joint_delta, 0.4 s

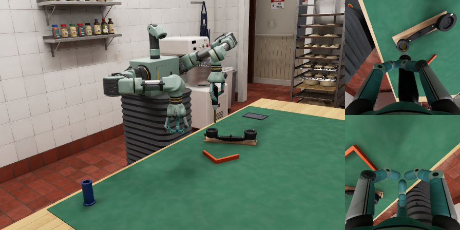R joints 100 61 -100 110 -119 106 11, 452 -330 147, 0 0 -100, -100 -9 0, 11, tips 0 -14 133, 12 7 133, -12 7 132. L joints 118 17 -107 103 -91 87 79, 452 18 240, 2 -7 -100, 90 44 -1, 29, tips 0 -9 137, -5 -17 143, -41 3 143. Torso joints 299. Base. Camera 1340 -1392 671, -62 72 -30, 77 64 -5

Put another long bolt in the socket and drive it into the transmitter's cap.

R500500500500500500500501t500501500i500500500m500500500 L493490498505490491519485t500491492i478532472m544498484
